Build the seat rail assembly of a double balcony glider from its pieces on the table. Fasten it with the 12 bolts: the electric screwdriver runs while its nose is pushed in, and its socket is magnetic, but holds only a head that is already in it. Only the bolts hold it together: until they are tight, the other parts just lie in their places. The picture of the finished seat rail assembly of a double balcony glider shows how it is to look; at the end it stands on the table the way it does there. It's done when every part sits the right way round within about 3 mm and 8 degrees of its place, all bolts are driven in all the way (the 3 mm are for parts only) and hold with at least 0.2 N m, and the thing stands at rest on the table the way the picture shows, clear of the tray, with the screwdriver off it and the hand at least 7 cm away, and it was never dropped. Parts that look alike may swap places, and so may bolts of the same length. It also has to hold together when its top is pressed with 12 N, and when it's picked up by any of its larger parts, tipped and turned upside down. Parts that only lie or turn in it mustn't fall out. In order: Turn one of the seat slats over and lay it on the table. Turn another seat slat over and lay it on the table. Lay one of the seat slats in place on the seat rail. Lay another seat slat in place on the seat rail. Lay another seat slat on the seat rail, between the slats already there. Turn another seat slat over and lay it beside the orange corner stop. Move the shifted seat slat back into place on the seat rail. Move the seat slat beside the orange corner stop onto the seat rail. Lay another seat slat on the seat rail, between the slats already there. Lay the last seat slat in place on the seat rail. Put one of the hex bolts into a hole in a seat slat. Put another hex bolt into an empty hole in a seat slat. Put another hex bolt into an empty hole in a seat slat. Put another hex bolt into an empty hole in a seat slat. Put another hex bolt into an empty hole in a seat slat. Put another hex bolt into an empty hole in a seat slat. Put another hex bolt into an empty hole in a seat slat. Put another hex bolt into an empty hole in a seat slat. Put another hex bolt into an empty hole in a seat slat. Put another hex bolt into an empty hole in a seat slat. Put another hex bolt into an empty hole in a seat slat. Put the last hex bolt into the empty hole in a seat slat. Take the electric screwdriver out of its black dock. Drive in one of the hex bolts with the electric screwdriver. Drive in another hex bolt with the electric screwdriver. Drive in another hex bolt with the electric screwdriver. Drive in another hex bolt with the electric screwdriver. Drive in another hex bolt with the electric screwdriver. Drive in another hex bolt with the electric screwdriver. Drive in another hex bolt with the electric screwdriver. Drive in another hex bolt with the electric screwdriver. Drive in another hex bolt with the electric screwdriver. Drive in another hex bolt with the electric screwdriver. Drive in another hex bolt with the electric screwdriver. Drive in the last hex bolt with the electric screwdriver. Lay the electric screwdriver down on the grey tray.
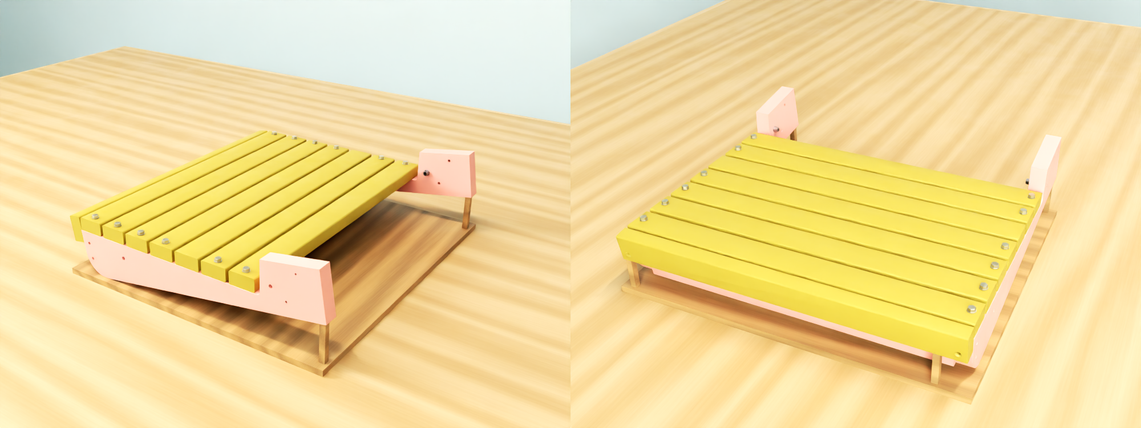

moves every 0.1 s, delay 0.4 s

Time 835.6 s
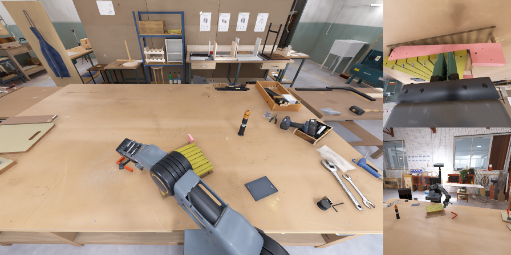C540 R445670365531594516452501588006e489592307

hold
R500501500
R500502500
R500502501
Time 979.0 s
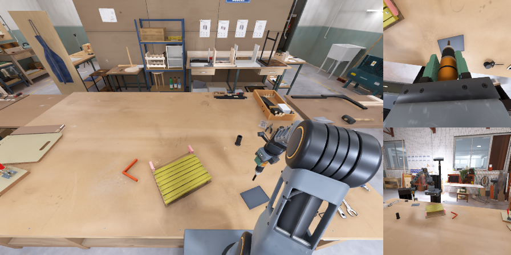C540 R591650358495599516595500531034e562550290

R454500509500497500500
R453501510500497501500
R453503510500497501500
R453506510500497500500
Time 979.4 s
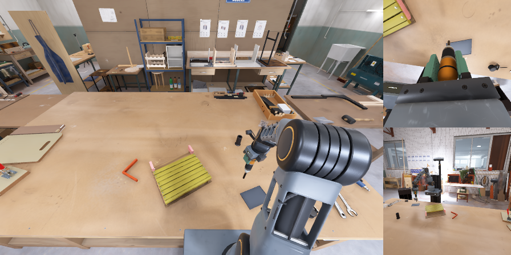C540 R574650362495599516594499534034e556549290

R454506510500497500500
R456505510500497500500
R459505509
R462505508500498500500
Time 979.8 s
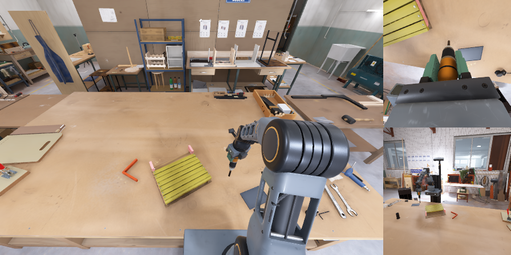C540 R556652365494599516593499538034e551549292

R470504507
R481503504
R492500502500500501500
R498499500
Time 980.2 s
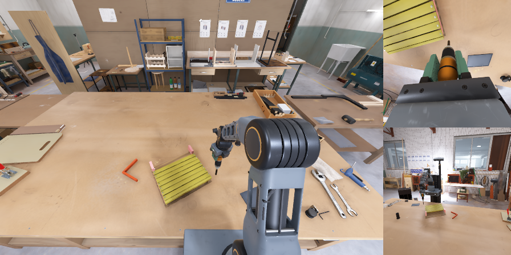C540 R535655370494599516591499542034e543551297

hold
hold
R500499500
hold
